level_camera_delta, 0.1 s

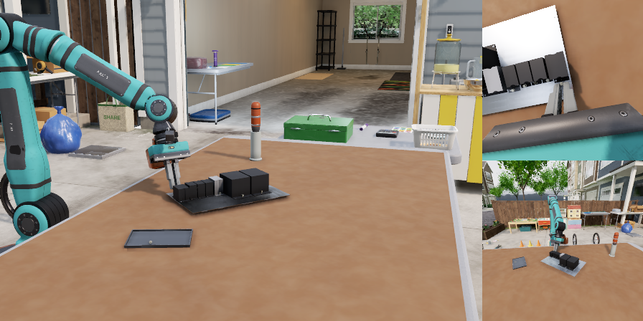R -195 436 1429, 18 93 -31, -88 1 -48, 6. Camera 475, 0 25 97, 100 0 0

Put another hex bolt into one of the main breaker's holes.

R504509493500500500494
